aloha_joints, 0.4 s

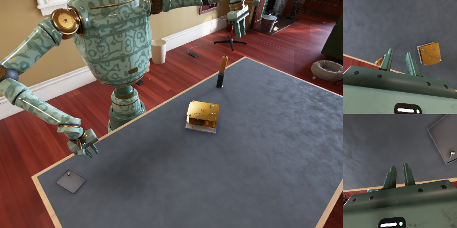R joints 36 72 -70 99 93 -60 -132, 342 -386 74, 3 20 -98, -12 -97 -20, 19. L joints 89 70 -66 101 118 -122 74, 485 437 442, 30 14 -94, 10 -99 -12, 33. Torso joints 417. Base. Camera 1026 -527 866, -54 50 -68, 68 74 0
[1.561, 1.220, -1.149, 1.770, 2.059, -2.128, 1.293, 0.30, 0.630, 1.252, -1.219, 1.732, 1.626, -1.050, -2.306, 0.17, 0.417, 0.000, 0.000, 0.000]

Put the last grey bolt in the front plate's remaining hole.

[1.561, 1.220, -1.149, 1.770, 2.059, -2.128, 1.293, 0.30, 0.642, 1.238, -1.221, 1.465, 1.751, -1.187, -2.348, 0.17, 0.417, 0.000, 0.000, 0.000]
